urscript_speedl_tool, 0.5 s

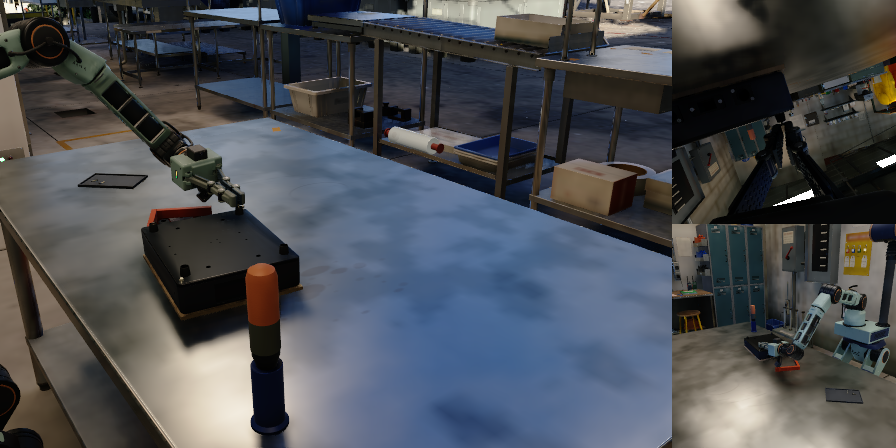R -207 437 1200, 63 15 -76, 77 -4 63, 6. Base. Camera 532, 0 38 92, 100 1 0

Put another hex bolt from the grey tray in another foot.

speedl(in_tool([-0.001, 0.004, 0.006, 0.00, 0.00, 0.00]), a=5)
rq_move(255)
set_base([0.000, 0.000, 0.000])
